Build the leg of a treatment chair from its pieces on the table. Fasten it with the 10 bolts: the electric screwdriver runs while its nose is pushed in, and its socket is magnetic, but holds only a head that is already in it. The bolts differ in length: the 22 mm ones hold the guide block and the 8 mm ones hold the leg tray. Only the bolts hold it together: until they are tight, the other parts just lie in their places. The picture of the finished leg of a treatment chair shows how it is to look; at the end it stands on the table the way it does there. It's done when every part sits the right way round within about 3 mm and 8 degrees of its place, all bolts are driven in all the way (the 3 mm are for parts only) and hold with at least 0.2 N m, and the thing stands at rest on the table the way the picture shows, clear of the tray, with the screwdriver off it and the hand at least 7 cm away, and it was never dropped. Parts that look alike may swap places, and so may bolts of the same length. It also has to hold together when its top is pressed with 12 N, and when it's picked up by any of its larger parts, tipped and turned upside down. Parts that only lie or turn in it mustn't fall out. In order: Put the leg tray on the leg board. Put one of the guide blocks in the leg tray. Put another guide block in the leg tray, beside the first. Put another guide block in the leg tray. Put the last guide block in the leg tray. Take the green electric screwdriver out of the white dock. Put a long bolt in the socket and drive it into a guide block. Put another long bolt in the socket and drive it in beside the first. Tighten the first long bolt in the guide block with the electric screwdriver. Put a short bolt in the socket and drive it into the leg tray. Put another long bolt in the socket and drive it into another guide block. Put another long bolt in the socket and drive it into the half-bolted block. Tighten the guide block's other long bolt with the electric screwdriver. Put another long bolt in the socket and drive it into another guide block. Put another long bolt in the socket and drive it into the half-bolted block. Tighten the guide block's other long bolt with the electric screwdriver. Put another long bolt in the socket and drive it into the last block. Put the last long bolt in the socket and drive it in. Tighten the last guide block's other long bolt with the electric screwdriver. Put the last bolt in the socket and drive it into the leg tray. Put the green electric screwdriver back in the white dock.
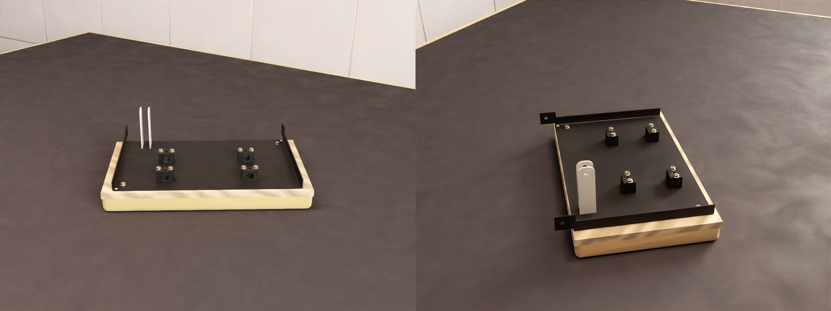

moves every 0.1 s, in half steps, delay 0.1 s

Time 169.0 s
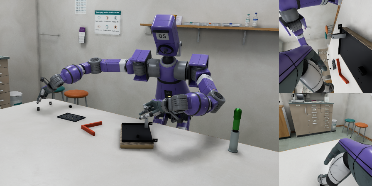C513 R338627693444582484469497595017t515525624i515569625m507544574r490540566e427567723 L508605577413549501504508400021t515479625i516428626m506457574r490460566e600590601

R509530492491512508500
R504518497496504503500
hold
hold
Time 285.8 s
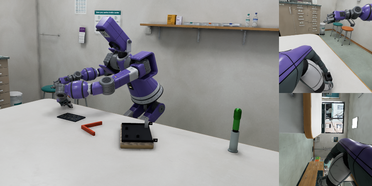C513 R328627807414549490495472404023t515520624i515573626m506543574r490541566e432597873 L383637715541579546575500433011t515473624i515436626m507456574r490459566e452592681

Lt500496500i501507500
Lt500496499i501506498
Lt501489497i502511496m500500497r500500497
Lt501483494i502516493
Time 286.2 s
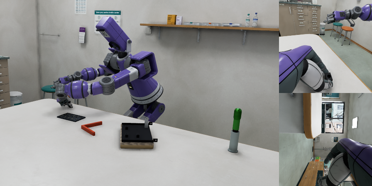C513 R328627807414549490495472404023t515520624i515573626m506543574r490541566e432597873 L383637716541579546575500433009t515472625i516440626m507456574r490459566e452592681

Lt501482495m500500497r500500497
Lt502482495i503517494m500500497r500500497
Lm500500497
Lm500500497r500500497
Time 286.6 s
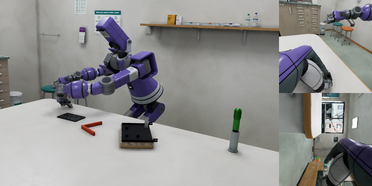C513 R328627807414549490495472404023t515520624i515573626m506543574r490541566e432597873 L383637716541579546575500433007t515470624i516440626m507456570r490459562e452592681

Li502518493m500500497r500500497
Lm500500497
Lm500500497r500499497
Lm500500497
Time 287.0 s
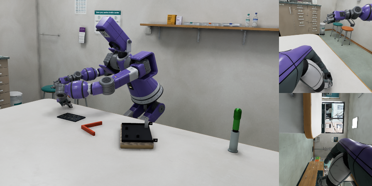C513 R328627807414549490495472404023t515520624i515573626m506543574r490541566e432597873 L383637715541579546575500433007t515470624i516440626m507456566r490459558e452592681

hold
Lm500499498r500499499
hold
Lr500499499
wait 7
Li503517494
hold
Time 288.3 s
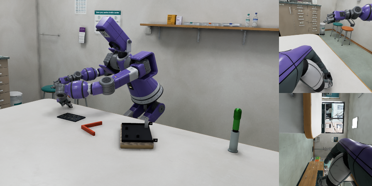C513 R328627807414549490495472404023t515520624i515573626m506543574r490541566e432597873 L383637715541579546575500433007t515470624i516440626m507455563r490457555e452592681

hold
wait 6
Lt503482494
hold
hold
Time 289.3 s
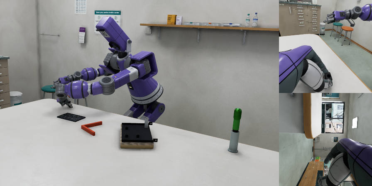C513 R328627807414549490495472404023t515520624i515573626m506543574r490541566e432597873 L383637715541579546575500433007t516470624i516440626m507455563r490457555e452592681

L500498500
L500492500498500500500t501483495i503518493
L500484500493500507500
L502476502481500517500
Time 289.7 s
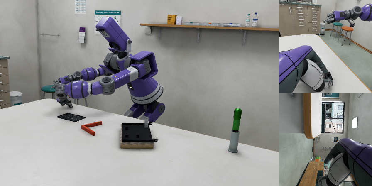C513 R328627807414549490495472404023t515520624i515573626m506543574r490541566e432597873 L383636716541580545575500433007t516470624i516440626m507455563r490457555e453592680

L505472505469500530500
L510474509456498540500
L510482510451498545500e555468444
L512488512447498548500
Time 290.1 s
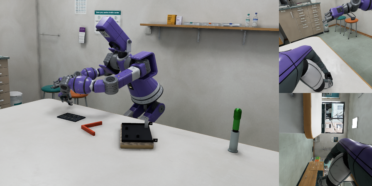C513 R328627807414549490495472404023t515520624i515573626m506543574r490541566e432597873 L384632716520595523575500434007t516470624i516440626m507455563r490457555e463587669

L512494512449500547500
L512496512447500548500
L512502512447500548500
L510506512447500548500
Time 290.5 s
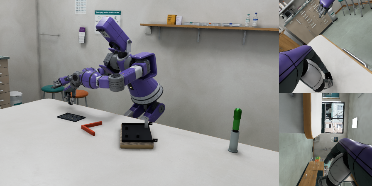C513 R328627807414549490495471404023t515520624i515573626m506543574r490541566e432597873 L385631716487598487575501434007t516470624i516440626m507455563r490457555e470582663

L510512512447500548500
L508516511447500548500
L506520511451498545500
L503524508461498535500
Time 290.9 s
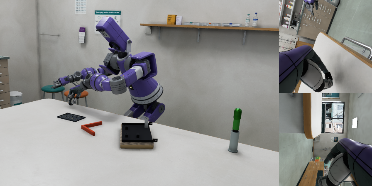C513 R328627807414549490495472404023t515520624i515573626m506543574r490541566e432597873 L386633718457578455574503433007t516470624i516440626m507455563r490457555e471592666

L501526504471500523500
L500520500484500513500
L500514500t501489497i501510497
Lt500498500i500502500
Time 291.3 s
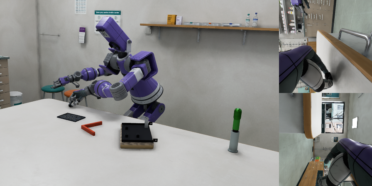C513 R328627807414549490495472404023t515520624i515573626m506543574r490541566e432597873 L386637718446562443574503433007t516470624i516440626m507455563r490457555e472598668

Lt500501500i500499500
Lt500502500i500499500
Li500499499
Lt500502500i500498500
